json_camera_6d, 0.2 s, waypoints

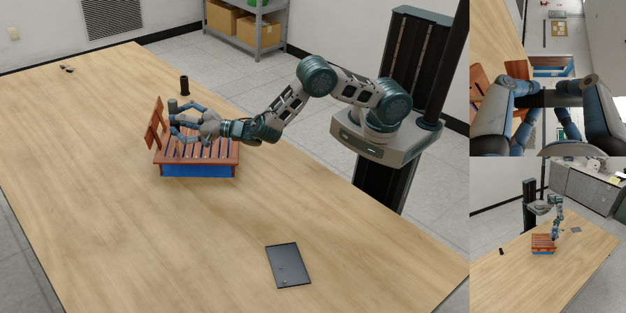R -193 -120 1400, -96 -17 20, 20 -97 11, 41, tips 0 -31 156, 32 0 156, 0 30 156, -29 0 156. Base. Camera 1746, 0 -79 -61
{"arm": {"position": [-0.193, -0.120, 1.400], "rotation": [-0.178, -0.144, -0.973, 0.199, -0.974, 0.108], "gripper": 0.041, "thumb": [0.000, -0.031, 0.156], "index": [0.032, 0.000, 0.156], "middle": [0.000, 0.030, 0.156], "ring": [-0.029, 0.000, 0.156]}, "base": [0.000, 0.000, 0.000]}

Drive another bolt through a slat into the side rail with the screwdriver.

{"arm": {"position": [-0.192, -0.118, 1.402], "rotation": [-0.176, -0.146, -0.973, 0.200, -0.974, 0.110], "gripper": 0.026, "thumb": [-0.002, -0.004, 0.143], "index": [0.006, -0.012, 0.142], "middle": [-0.012, 0.002, 0.141], "ring": [0.010, -0.010, 0.132]}, "base": [0.001, 0.000, 0.000]}
